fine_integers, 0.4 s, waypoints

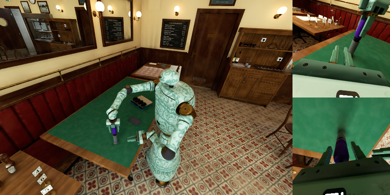R 571 -55 159, 0 0 -100, -97 25 0, 60. L 470 56 123, 95 -26 -15, -26 -97 0, 15. Base. Camera 650 765 996, -36 -78 -52, -92 39 4
57057,-5451,15903,19168,-24855,-14,5965,46970,5589,12263,22388,-2951,19264,1526,0,0,0

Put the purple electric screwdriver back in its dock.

57024,-5308,21713,19146,-24841,-19,5965,46942,5596,12251,22381,-2950,19272,1526,2,9,5
